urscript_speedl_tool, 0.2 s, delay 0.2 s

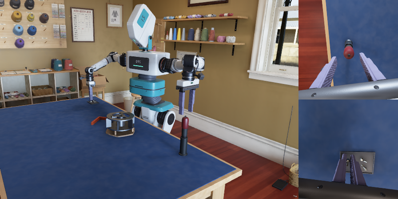R -517 575 2123, 4 100 -7, -45 9 89, 11. L 201 375 1194, 0 100 0, -73 0 -68, 66. Base. Camera 622, 1 26 97, 100 -3 0

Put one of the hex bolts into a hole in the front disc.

speedl(in_tool([0.099, -0.213, -0.012, 0.25, -0.12, -0.61]), a=5) # right
rq_move(254) # right
speedl(in_tool([0.000, 0.000, 0.000, 0.00, 0.00, 0.00]), a=5) # left
rq_move(124) # left
set_base([0.000, 0.000, 0.00])
